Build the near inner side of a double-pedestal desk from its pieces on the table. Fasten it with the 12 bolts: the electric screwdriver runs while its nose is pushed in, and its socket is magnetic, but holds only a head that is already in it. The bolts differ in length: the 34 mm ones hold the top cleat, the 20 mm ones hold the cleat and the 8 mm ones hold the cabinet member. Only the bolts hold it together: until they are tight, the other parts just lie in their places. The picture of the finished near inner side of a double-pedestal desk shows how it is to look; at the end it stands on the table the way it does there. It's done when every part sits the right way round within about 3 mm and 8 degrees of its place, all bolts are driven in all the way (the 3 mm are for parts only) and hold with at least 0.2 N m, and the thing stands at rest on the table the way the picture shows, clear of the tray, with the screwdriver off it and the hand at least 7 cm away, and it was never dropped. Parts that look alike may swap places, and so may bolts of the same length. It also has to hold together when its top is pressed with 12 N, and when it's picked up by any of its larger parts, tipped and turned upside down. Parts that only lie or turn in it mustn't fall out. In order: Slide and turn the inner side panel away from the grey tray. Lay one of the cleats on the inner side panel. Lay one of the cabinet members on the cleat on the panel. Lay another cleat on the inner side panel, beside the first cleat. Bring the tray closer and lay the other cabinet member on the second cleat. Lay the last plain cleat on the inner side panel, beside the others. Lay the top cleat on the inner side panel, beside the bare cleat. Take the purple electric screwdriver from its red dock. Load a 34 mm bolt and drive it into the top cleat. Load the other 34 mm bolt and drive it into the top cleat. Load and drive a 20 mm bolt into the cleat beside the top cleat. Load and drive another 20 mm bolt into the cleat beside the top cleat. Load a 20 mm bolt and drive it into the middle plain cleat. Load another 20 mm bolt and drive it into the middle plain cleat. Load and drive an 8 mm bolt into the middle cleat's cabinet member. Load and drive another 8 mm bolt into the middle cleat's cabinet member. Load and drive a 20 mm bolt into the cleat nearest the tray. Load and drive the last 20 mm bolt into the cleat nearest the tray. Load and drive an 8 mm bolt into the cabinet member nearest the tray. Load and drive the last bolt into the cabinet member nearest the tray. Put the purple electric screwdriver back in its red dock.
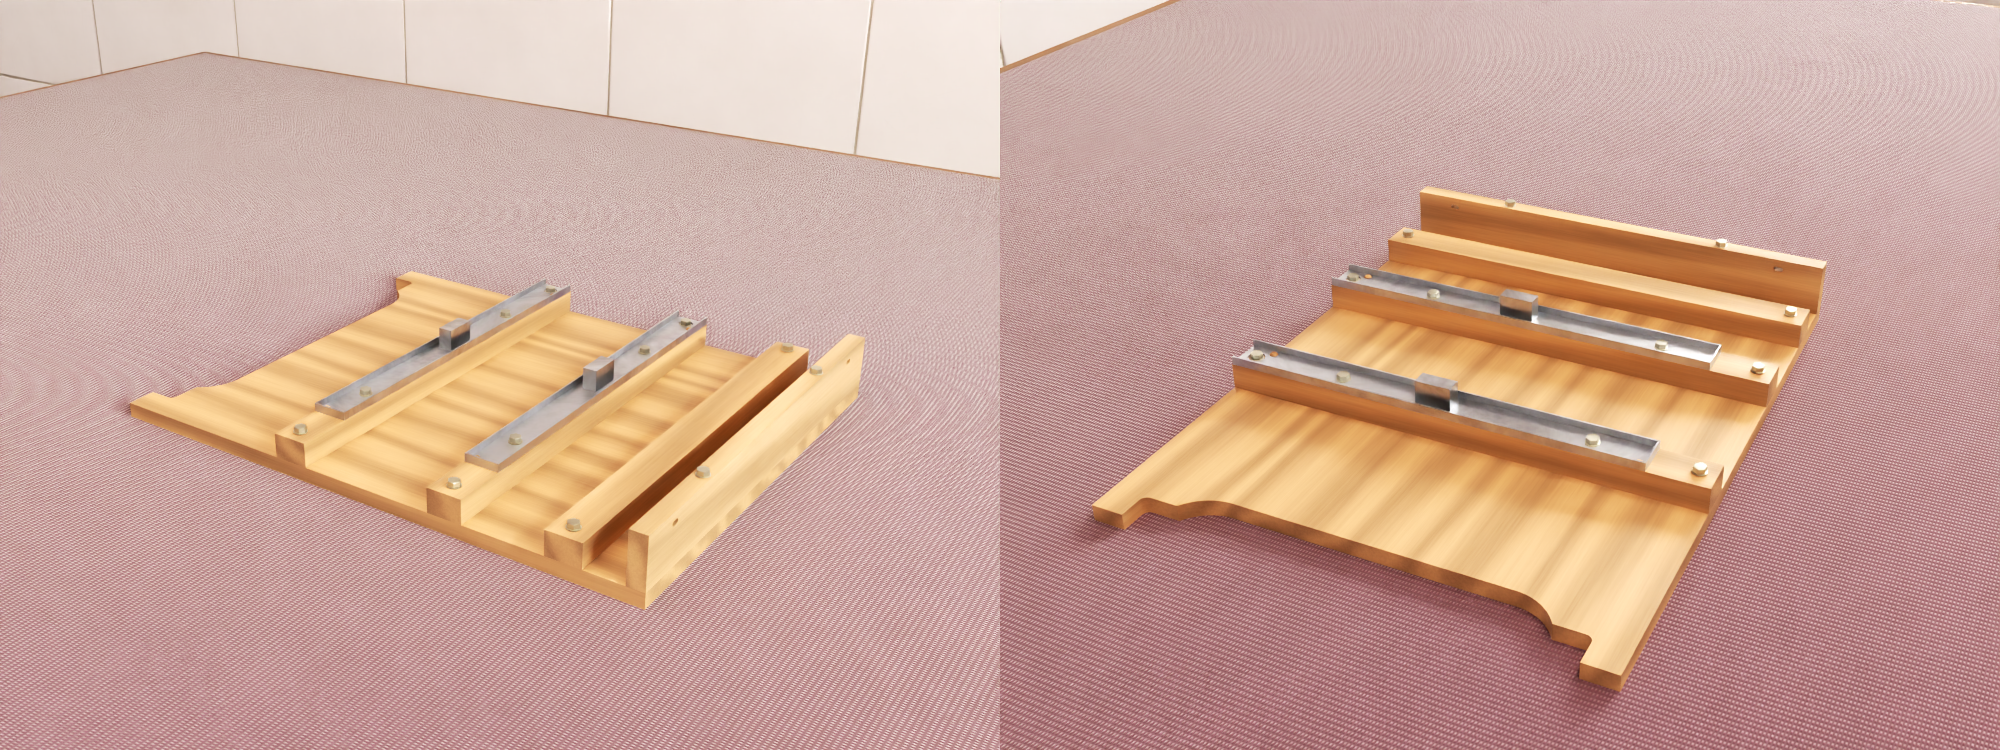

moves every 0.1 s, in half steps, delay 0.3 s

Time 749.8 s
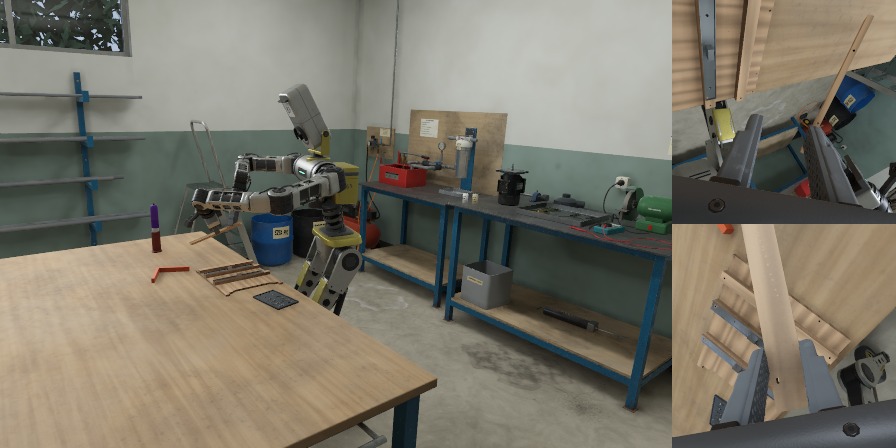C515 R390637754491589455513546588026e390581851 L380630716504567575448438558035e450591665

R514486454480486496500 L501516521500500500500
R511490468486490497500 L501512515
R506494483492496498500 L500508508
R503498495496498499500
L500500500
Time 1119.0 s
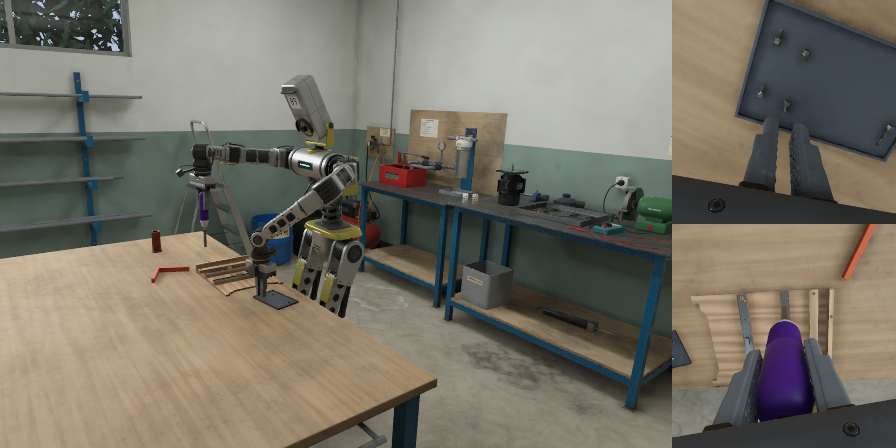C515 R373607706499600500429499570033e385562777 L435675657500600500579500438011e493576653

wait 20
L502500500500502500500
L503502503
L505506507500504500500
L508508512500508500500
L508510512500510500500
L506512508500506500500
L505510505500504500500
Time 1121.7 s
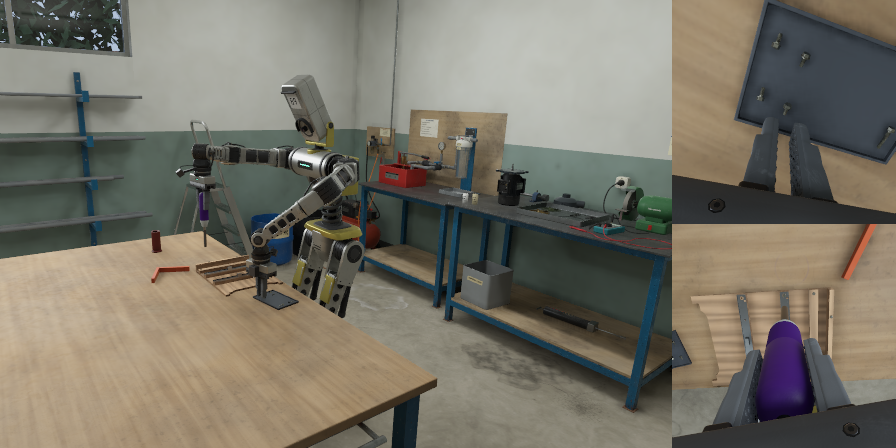C515 R373607706499600500429499570033e385562777 L436676658500600500577500436011e493577653

L502508502
L500508500
hold
L500502500500500500497
L500502500
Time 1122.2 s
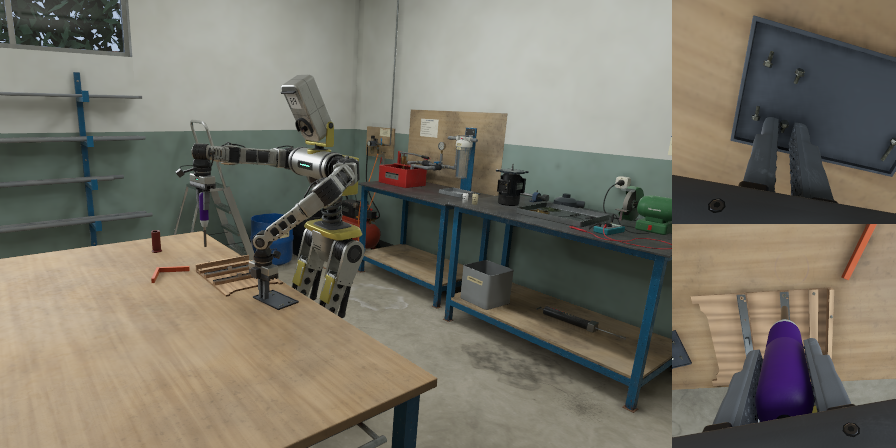C515 R373607706499600500429499570033e385562777 L437679660500600500574500433011e492578653

L500502500500500500497
hold
L502502500
L503500503
L505500505
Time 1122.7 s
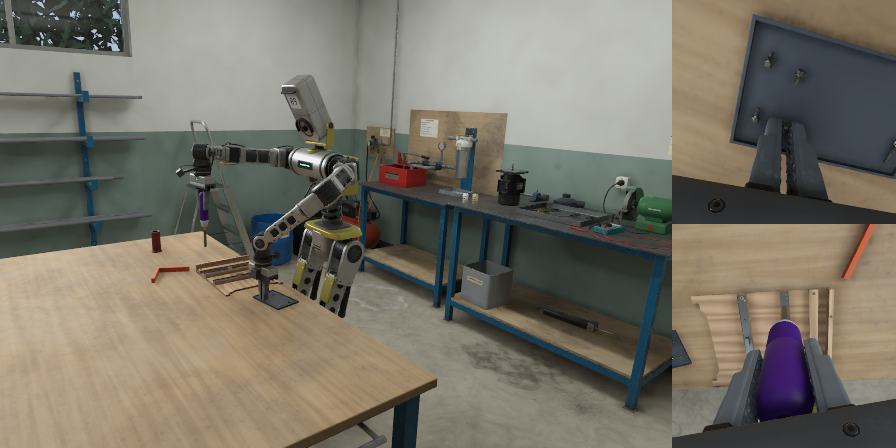C515 R373607706499600500429499570033e385562777 L437679659500600500574500433006e492578653

L505498505
L505498505500500500505
hold
hold
hold
L500498500
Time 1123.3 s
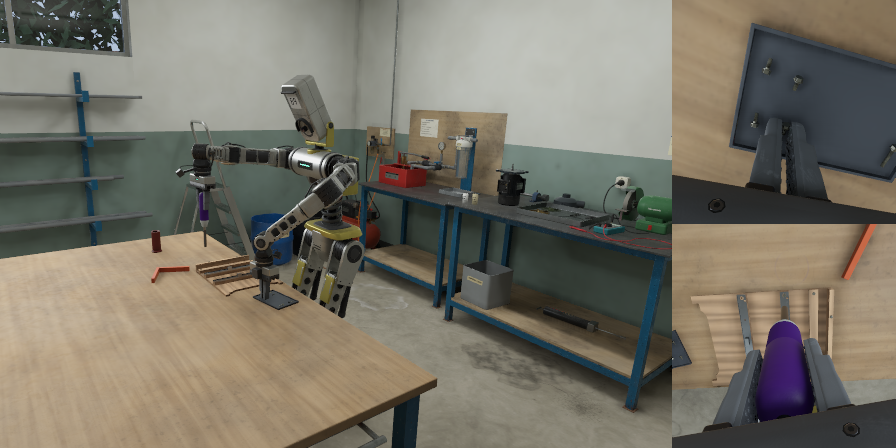C515 R373607706499600500429499570033e385562777 L438679661500600500574500433011e493578653

L500494500
L498490500
L497486497
L493484494500500500504
L489486487
L489492487
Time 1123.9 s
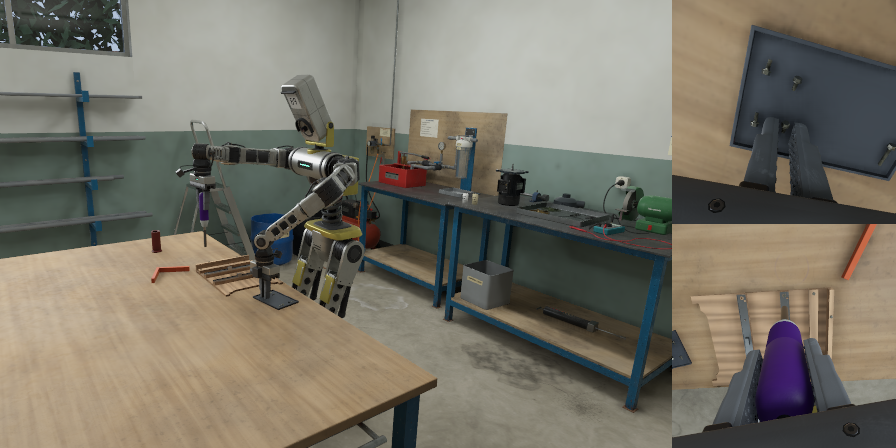C515 R373607706499600500429499570033e385562777 L438677660500600500574500433011e494577653

L494496492500500500497
hold
hold
hold
hold
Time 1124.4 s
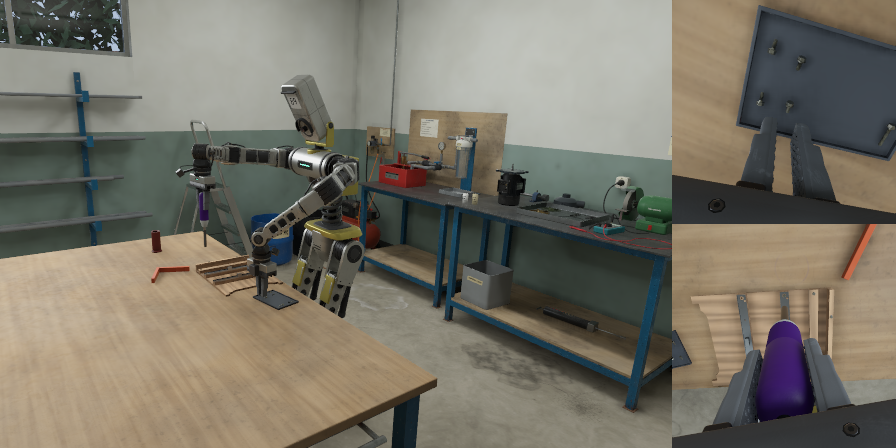C515 R373607706499600500429499570033e385562777 L436675658500600500574500433012e493576653

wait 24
L500502500
L502504502
L503508505
L505512505500502500500
L505514505
L503512503
L502510500
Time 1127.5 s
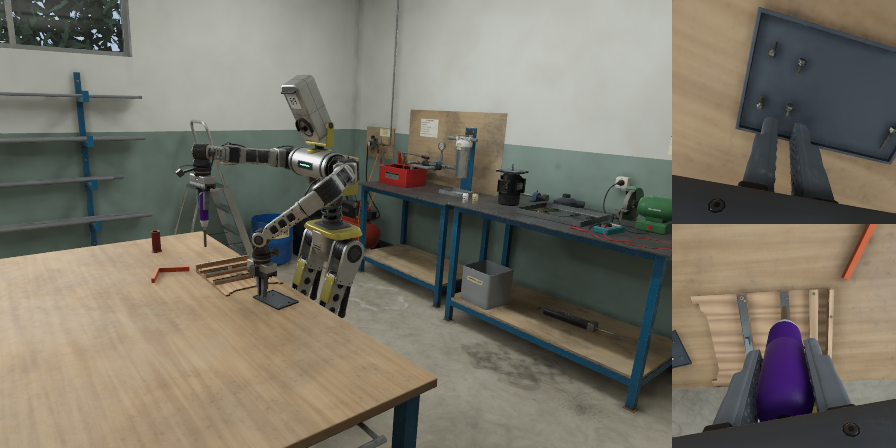C515 R373607706499600500429499570033e385562777 L436677659500600500574500432012e493577653

L502508500
hold
L500502500
L498502500500500500488
hold
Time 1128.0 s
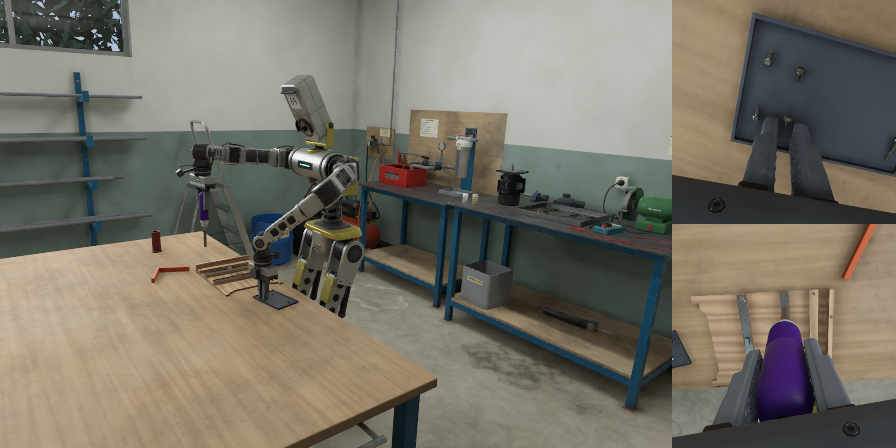C515 R373607706499600500429499570033e385562777 L437679659500600500573500432012e493578653

hold
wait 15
R502498500 L502498500
R506500499 L502492500
R513500497 L500482500
R522500495 L497472503503496503500
